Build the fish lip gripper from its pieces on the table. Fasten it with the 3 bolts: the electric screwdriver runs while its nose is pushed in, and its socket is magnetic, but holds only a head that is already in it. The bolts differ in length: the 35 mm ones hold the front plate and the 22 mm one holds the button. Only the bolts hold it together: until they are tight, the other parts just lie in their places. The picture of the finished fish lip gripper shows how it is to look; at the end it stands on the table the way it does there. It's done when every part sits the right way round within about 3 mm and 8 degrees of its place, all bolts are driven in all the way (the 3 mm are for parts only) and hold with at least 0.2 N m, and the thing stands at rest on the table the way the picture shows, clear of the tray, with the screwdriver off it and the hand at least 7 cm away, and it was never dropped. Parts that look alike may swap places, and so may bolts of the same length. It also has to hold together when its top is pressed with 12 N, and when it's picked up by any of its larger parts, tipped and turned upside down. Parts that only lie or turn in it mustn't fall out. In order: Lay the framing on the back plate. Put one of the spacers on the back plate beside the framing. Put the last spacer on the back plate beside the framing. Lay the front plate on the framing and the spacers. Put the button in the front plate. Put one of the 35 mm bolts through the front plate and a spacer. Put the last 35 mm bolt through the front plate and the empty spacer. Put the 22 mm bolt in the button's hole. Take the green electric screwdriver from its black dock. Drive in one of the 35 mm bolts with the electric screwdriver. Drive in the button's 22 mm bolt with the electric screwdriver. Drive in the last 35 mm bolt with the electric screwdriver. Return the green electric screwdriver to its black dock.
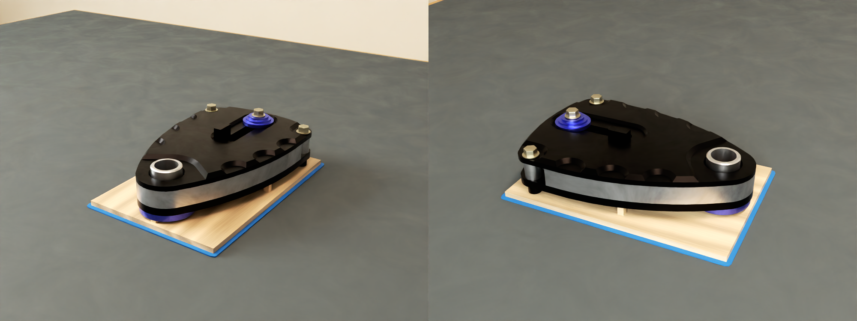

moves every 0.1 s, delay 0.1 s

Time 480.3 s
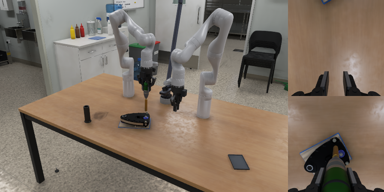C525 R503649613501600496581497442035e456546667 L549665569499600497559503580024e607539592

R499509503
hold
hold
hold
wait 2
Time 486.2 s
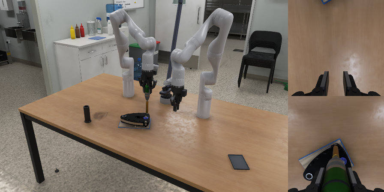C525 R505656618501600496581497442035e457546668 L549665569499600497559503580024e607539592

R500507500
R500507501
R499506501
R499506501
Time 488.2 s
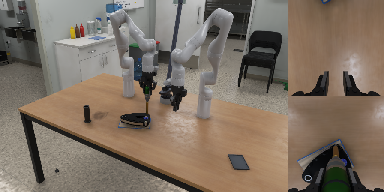C525 R505658618501600496581497442035e457546667 L549665569499600497559503580024e607539592

hold
hold
R500506501
R500507501
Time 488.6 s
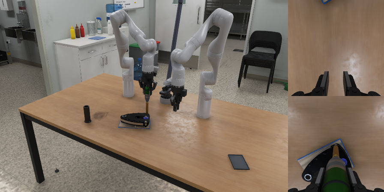C525 R505659618500600496582497443035e458546666 L549665569499600497559503580024e607539592

hold
hold
R500508501
hold
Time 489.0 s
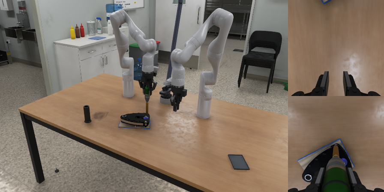C525 R505659618500600496581497442035e458546666 L549665569499600497559503580024e607539592

hold
hold
hold
R500507501
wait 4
Re491506492
hold
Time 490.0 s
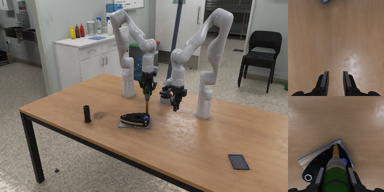C525 R505659618500600496581498442035e458546666 L549665569499600497559503580024e607539592

hold
hold
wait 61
R500505501
R500500501
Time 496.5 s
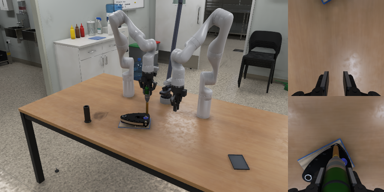C525 R505659618500600496581498442035e456547665 L549665569499600497559503580024e607539592

R500495501
R500491501
R499485501
R499477501
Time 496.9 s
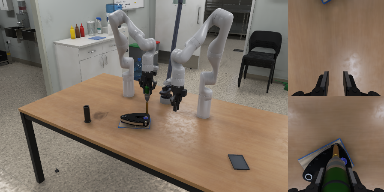C525 R505657618501600496581497442035e455547666 L549665569499600497559503580024e607539592

R493477500
R482480498
R468485497
R458487497
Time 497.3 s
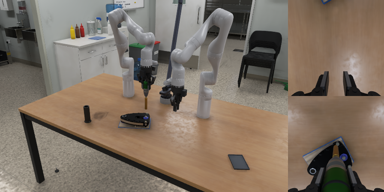C525 R502648618501600496581497442035e454545671 L549665569499600497559503580024e607539592

R451488497
R448490496
R447491495
R447491495
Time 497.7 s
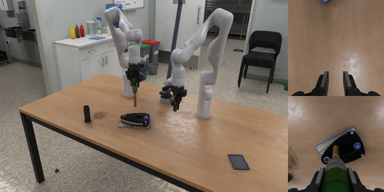C525 R485644617501600496581497442035e446542680 L549665569499600497559503580024e607539592

R447491496
R447490496
R447489495
R447489495
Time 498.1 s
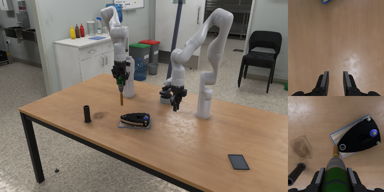C525 R459640615501600496581497442035e439542685 L549665569499600497559503580024e607539592

R447489495
R447488496
R447488496
R447489496
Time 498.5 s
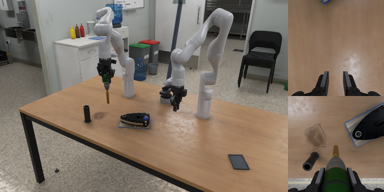C525 R437635613501600496581497442035e432544687 L549665569499600497559503580024e607539592

R447489496
R448490496
R455494497
R466503498
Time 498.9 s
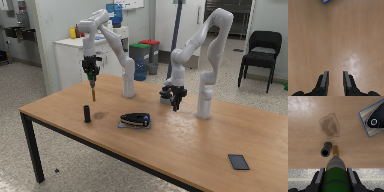C525 R414630612501600496581497442035e424548686 L549665569499600497559503580024e607539592

R478514498
R489525498
R497532499
R501534500
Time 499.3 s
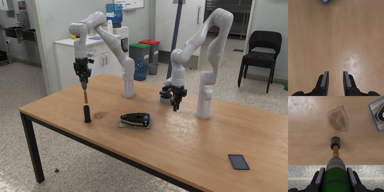C525 R403636611501600497581497442035e418552685 L549665569499600497559503580024e607539592

R502535500
R501536500
R500536500
R500535500
